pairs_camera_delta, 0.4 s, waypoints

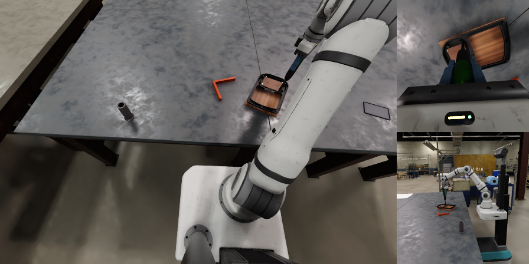R 431 -297 703, 0 48 88, -69 64 -35, 31. Base. Camera 658, 0 -48 -88

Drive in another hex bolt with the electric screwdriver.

position x=-2 y=-1 z=+1 rotation rx=-0.8 ry=+0.6 rz=-0.3 grip=-30 | base forward=+0 left=+0 turn_left=+0.0
